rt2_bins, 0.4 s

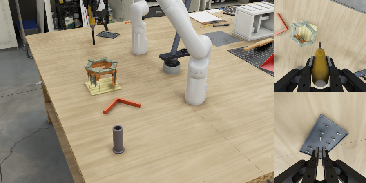R 150 -711 64, -23 6 -97, -27 -96 0, 8. L 428 -110 373, 0 -1 -100, 29 -96 1, 30. Camera 864 1395 827, -36 -78 -51, -91 42 0

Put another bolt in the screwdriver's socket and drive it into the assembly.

0 129 125 121 129 130 109 228 128 128 128 128 128 128 255
